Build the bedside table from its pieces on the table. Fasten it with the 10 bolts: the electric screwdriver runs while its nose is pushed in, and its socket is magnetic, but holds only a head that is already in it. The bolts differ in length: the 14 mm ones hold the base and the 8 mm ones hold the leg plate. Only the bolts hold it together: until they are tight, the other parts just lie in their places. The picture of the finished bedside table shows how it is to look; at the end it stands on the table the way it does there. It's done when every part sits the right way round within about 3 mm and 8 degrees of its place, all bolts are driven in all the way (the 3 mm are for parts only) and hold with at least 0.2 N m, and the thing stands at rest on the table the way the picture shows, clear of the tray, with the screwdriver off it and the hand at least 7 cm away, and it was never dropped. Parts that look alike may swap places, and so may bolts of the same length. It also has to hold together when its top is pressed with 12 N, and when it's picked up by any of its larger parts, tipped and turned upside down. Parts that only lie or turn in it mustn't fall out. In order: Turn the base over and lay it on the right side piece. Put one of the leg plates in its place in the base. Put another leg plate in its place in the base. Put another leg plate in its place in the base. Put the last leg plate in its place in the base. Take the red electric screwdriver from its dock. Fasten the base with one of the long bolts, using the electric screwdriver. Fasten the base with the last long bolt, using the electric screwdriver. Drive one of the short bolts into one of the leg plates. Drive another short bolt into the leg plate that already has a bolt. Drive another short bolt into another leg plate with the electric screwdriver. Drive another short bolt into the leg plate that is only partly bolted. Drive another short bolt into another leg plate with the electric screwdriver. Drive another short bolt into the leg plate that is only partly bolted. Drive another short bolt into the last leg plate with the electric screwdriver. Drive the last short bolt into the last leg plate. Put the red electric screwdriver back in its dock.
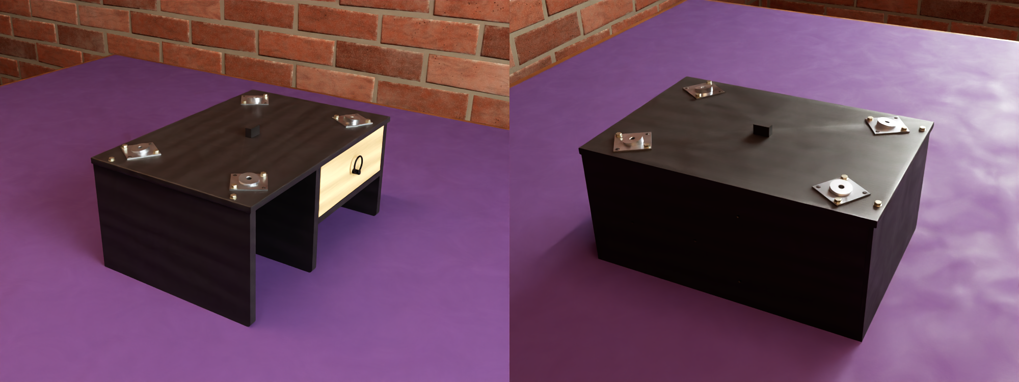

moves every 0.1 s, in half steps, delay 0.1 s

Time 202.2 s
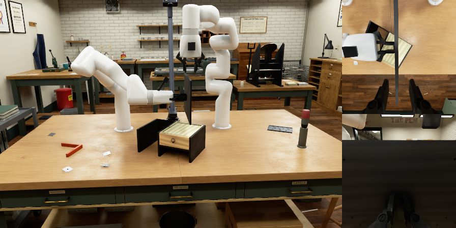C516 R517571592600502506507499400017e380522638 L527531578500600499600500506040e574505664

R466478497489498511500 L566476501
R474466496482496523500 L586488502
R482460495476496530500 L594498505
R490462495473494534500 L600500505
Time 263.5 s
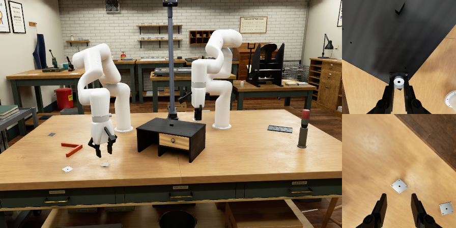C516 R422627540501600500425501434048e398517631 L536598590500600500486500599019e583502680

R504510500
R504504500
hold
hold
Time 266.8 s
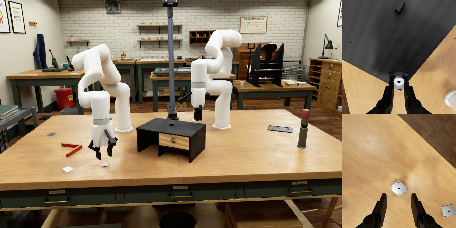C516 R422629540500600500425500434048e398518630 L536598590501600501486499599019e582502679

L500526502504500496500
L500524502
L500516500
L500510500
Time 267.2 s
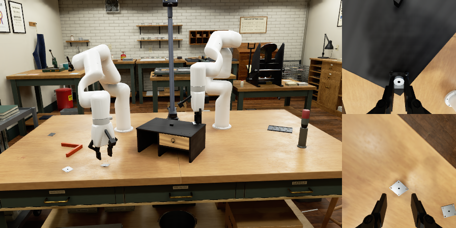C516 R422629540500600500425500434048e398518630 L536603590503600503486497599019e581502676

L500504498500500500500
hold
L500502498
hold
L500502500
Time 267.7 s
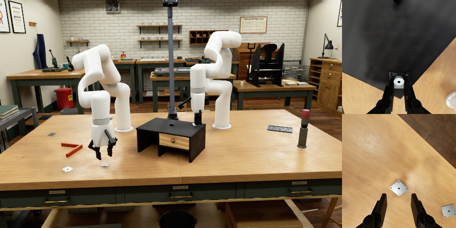C516 R422629540500600500425500434048e398518630 L536604590503600503486497599019e580502676

L500502502
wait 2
L498502500
L500502498
hold
L502502500
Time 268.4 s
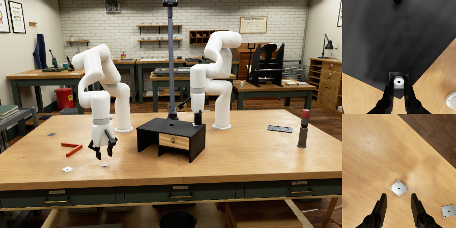C516 R422629540500600500425500434048e398518630 L536604590503600503486497599019e580502676

hold
L500504500498504502500
L500504500496508504500
hold
L498506500498496502500
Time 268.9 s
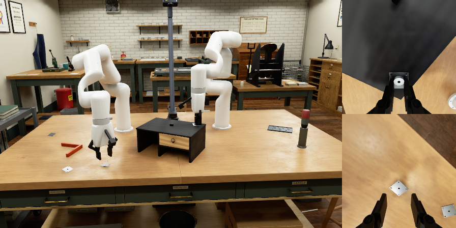C516 R422629540500600500425500434048e398518630 L536605590501600501489499599019e581502677

L498506500498492502500
L498506502498492500500
L498506502500488500500
L498506502500482500500
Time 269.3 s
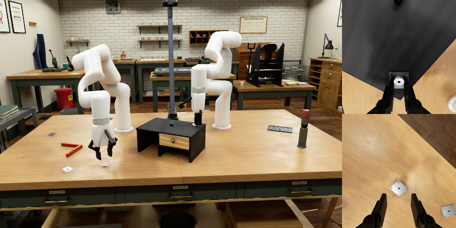C516 R422629540500600500425500434048e398518630 L536605590501600500484500599019e581502677

L498506502500484500500
hold
hold
hold
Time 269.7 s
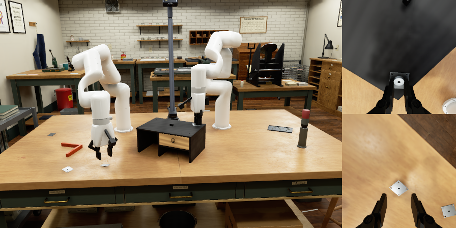C516 R422629540500600500425500434048e398518630 L536605591501600501476500597019e581502677

hold
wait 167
R500502500504508500500
R500504498508518501500
R498508496514532501500e508516475
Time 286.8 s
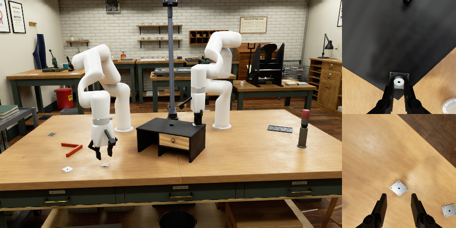C516 R422630540500600502422501438048e398519628 L536605591501600501476500597019e581502677

R498512494520546501500
R501514492524554506500
R498516494525556508500
R500512494525554510500
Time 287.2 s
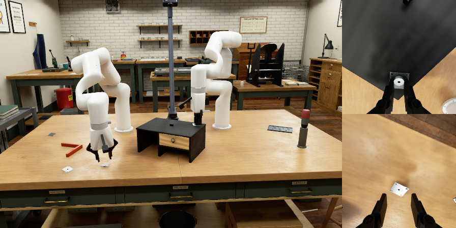C516 R422632539501599515407506464048e399523622 L536605591501600501476500597019e581502677

R498514496525550512500e495550458
R502516498519538509500
R498518500512526507500e494532477
R500516502506512504500
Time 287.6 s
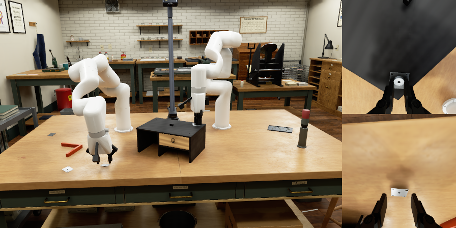C516 R422635538502595531400502501048e399533614 L536605591501600501476500597019e581502677

R502516506
R502510504500500500500
R500506502500500500460
R500504502500500500460
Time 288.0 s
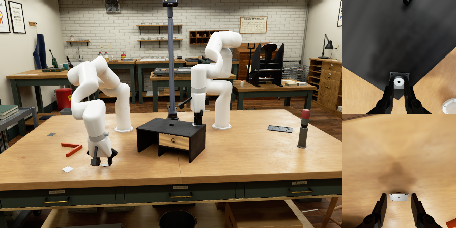C516 R422638538502594533400500507048e398535612 L536605591501600501476500597019e581502677

R500502500500500500460
R500500500500500500461
hold
hold
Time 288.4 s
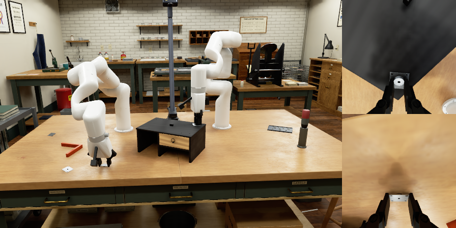C516 R422639539502594534400500507037e398535612 L536605591501600501476500597019e581502677

hold
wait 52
L500504502
L500502502500498502514
L500502502500498502509
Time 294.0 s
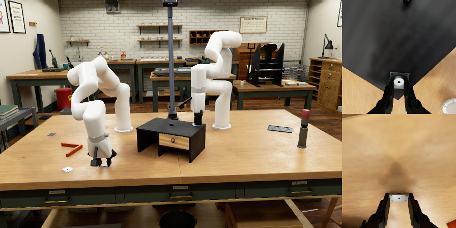C516 R422639539502594534400500507036e398535612 L536605591501600501476500597019e581502677

L500502500500500500500
hold
hold
hold
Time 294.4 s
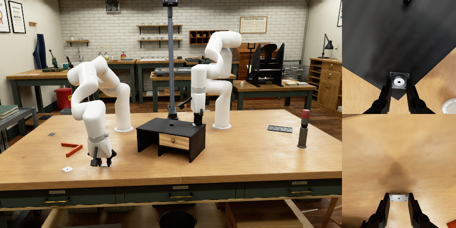C516 R422639539502594534400500507036e398535612 L536605591500600501476500597028e581502677

R500498500 L500500500
R500492500 L500492500
R500484500500500498500 L500482500
R508466505500498494500 L498468498502496506505
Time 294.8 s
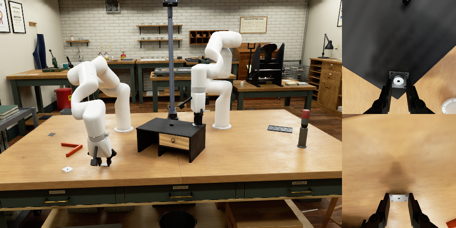C516 R422637539503594533400500507036e398535612 L536603591500600501476500597028e582502678

R519450513503498488500 L496458500503490512500
R536438523506498478500 L494456498506482523500
R548440534508496471500e488476525 L490462499511474535500
R555436536509496465500 L490466499517468543497
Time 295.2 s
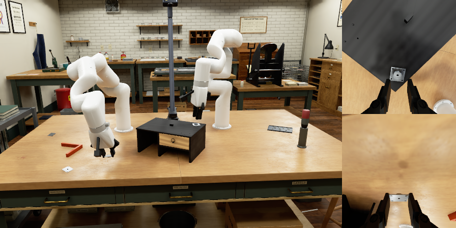C516 R428626543513592536401512505036e397531616 L535595591487599503466492594033e583502681

R565434539509496461500 L486468499521466548500
R567436543507498458500 L484468499524466550500
R569438543507498456500e480482529 L484468499528466548500
R567438543505498456500 L484468499530468548500
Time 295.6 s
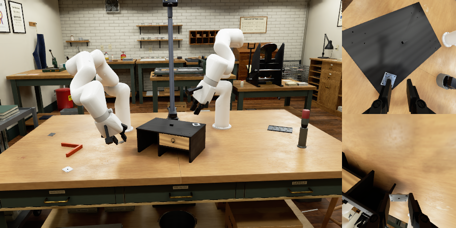C516 R442612552537583541408539504036e393526622 L532588591452587511452464580030e586502683

R571438547505498456500 L486468499534470549500
R573438546503500454500 L486466499538474549500
R571440543501500454500 L486466499539476547500
R567440543501502454500e476492530 L488468499543478547500
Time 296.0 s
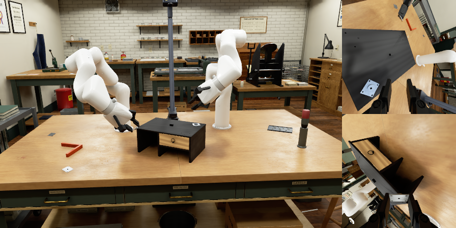C516 R459597563564564543428570503036e387522631 L528579590420557517458425551030e586502678

R569438547499502454500 L488466499543482547500
R571440549497502454500 L490466499545486547500
R573442546497504454500 L488466499547490546500
R573442548497506454500 L486472499543492539500
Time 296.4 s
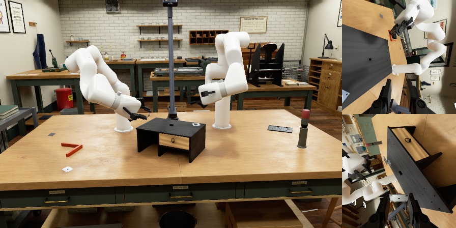C516 R473586572580543542451587503036e383521636 L526572590406526520479405523030e585502671

R571444547497508454500e466512522 L482476501534496533500
R571448547497510456500 L476484502522498524500
R573452548495510458500 L472494504513498513500
R567462541495510464500 L475496506
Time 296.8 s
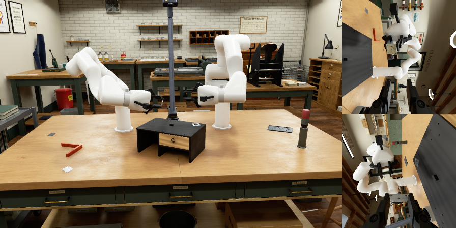C516 R488574582592515536483598502036e376524640 L521568590402502520499400502030e583504664

R556472532498508474500 L486500505502500502500
R546484524499504484500 L492500501
R539492517
R527496510
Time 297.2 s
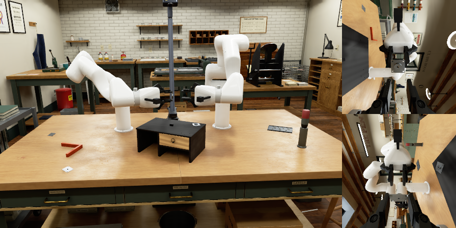C516 R500568588595500532500600500036e372529638 L518568591402500520500400500030e583504663

R516498505
R508500503
hold
hold
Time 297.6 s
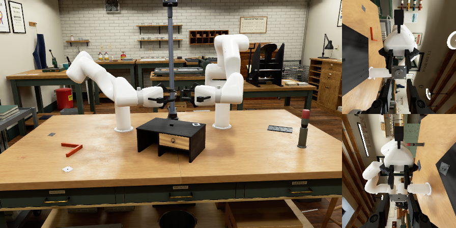C516 R503568590595500532500600500036e373530636 L518568591402500520500400500030e583504663

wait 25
L496500502
L490500503
L482500505
L476500504
L474500504500498502500
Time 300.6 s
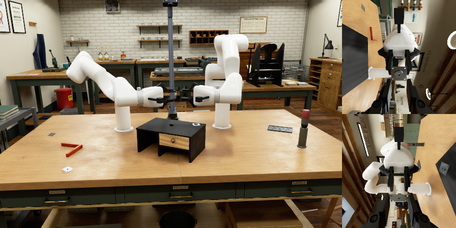C516 R503568590595500532500600500036e373530636 L516568591402500520500400500030e582504664

L476500504
L484502503
L490500501
L496500502
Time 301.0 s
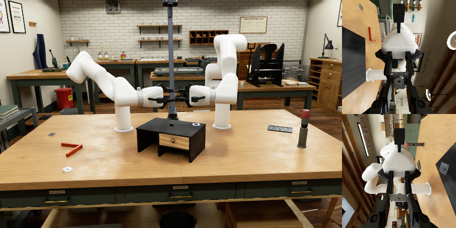C516 R503568590595500532500600500036e373530636 L511568592402499519501400500030e582504664

hold
L498500502500500500470
hold
hold
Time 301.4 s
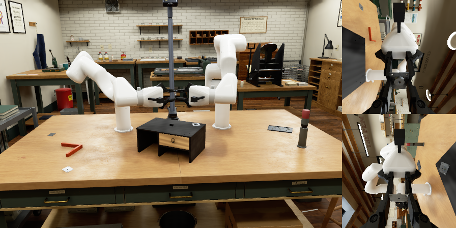C516 R503568590595500532500600500036e373530636 L511568592402499519501400500030e582504664

hold
hold
hold
hold
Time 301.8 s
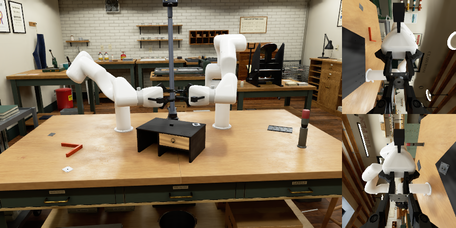C516 R503568590595500532500600500036e373530636 L511568592402499519501400500020e582504665

L498500500
hold
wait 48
R502500500500500500516
hold
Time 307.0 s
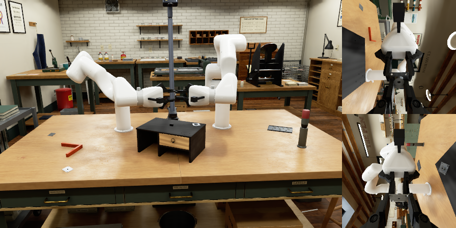C516 R503568590595500532500600500036e373530636 L511568592402499519501400500019e582504664

hold
R500500500
L502500498
R492500501 L508500499
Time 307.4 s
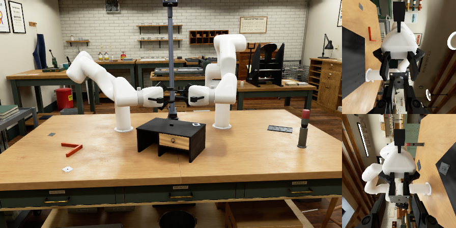C516 R503568590595500532500600500052e373530636 L510568592402499519501400500019e582504664

R482500505 L516500497
R464502503 L518504499501500492500
R448504502498500504496 L514510503503500482500
R433514489497500512500 L497518512508498469500
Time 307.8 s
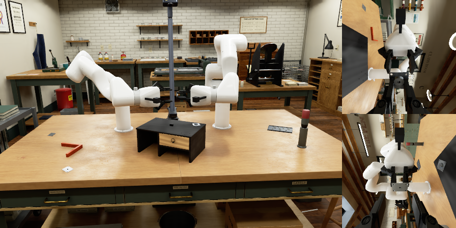C516 R496569590595501532499600500052e370529642 L514569592402505519495400499019e583503666

R426526476495500520500 L478526520511498455500
R419536462492500527500 L464532527512496447500
R417544456492498531500 L460534529512492443500
R415544452491498533500 L458534531510488441500
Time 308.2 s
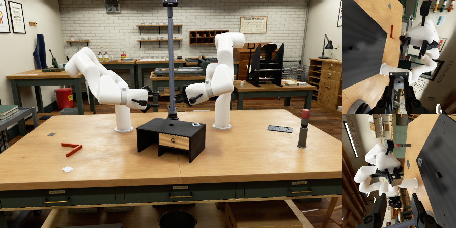C516 R481574585594517531483598495048e371524649 L509575597407533519465407490019e584502675

R410544449489500535500 L456532531511486439500
R411542451489500535500 L458532531509484438500
R413542455491500533500 L458530531506484442500
R413544453489500535500 L458528531504482442500
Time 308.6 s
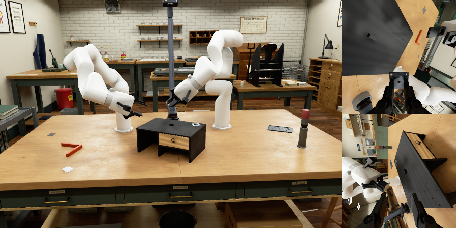C516 R462584574586542528459591489048e376519650 L499582603429569514430432478019e585502684

R415544452489500535500 L458528529502478442500
R415544452489500535500 L458528531500478442500
R413546451489500533500 L460532531500478444500
R415544452489500533500 L462532527498476446500
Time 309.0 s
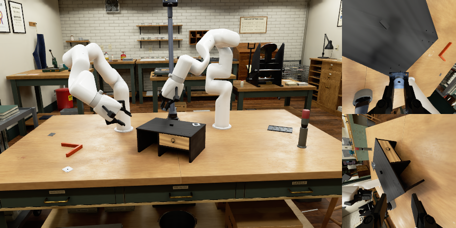C516 R441595563571567523436574482048e381517647 L489589610467594507412471462019e579502681

R416542450489502535500 L466532528496478448500
R416540450489502535500e518498477 L474528522495482460500
R413542451489502535500 L481528515496486470500
R413542453489502535500 L489524507497492484500
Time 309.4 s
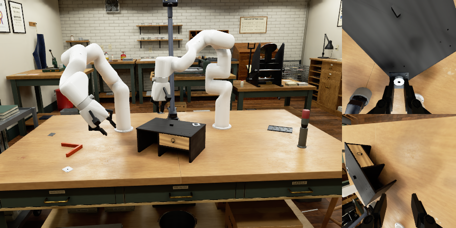C516 R425603553554582518421557478048e382518643 L484595614494600501413496451019e573503673

R415542454489502533500 L496516506498496494500
R415540454489500533500
R411542453487502535500e510508477
R415542454487502535500
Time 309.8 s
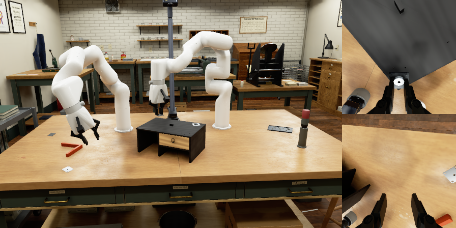C516 R405612543532594511409534476048e383520638 L483598615500600500414500448019e570504669

R417540454487502533500
R421542458490502531500
R429542459490502529500
R450540468492500521500e506514476
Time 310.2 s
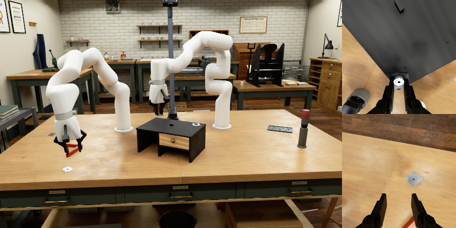C516 R385622532507600502403507476048e383525631 L483598615499600500414500448019e570504669

R469538482495500514500
R489528491
R498520498498500502500
R502510498
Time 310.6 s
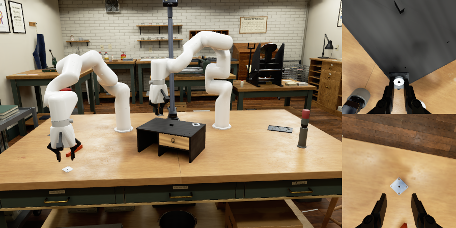C516 R381628530501600500403501476048e383527628 L483598615499600500414500448019e570504669

hold
hold
hold
hold
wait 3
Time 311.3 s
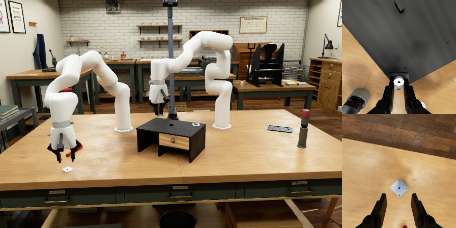C516 R381629530501600499403501476048e383527628 L483598615499600500414500448019e570504669

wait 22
L500506500
L498512500500502502500
L500520500502502502500
L498522498502500504500
L500522498500500504500
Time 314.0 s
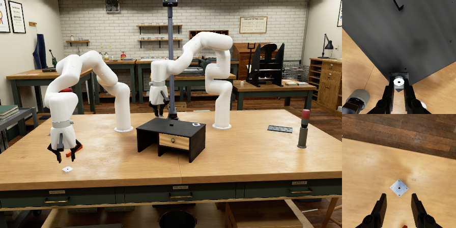C516 R381629530501600499403501476048e383527628 L482600615498600501414499449019e569504668

L500518498
L500512498
L500508500
L500504500
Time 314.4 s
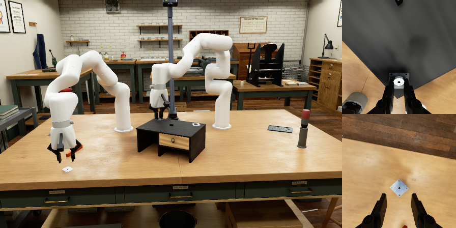C516 R381629530501600499403501476048e383527628 L482604615497600501414498449019e569505667

L500504498
hold
L502504500
L502504502
L500504502
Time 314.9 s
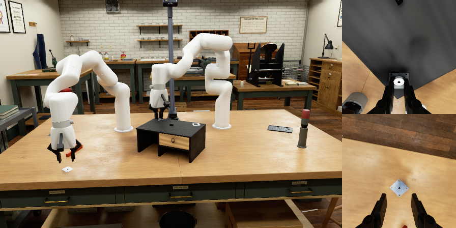C516 R381629530501600499403501476048e383527628 L482604615497600501414498449019e569505667

hold
L498500500
L498500498
L500500498
hold
L502500500
L500502500500504498500
